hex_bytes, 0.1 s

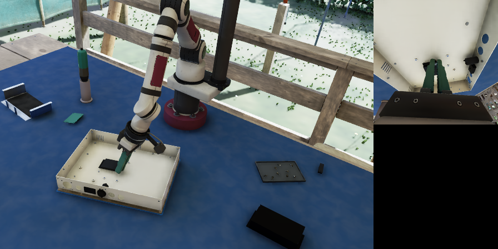R -135 733 762, -32 95 3, -44 -12 -89, 6. Camera 768, 6 58 81, 100 -9 0

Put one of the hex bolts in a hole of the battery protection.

809801809800800800FFF
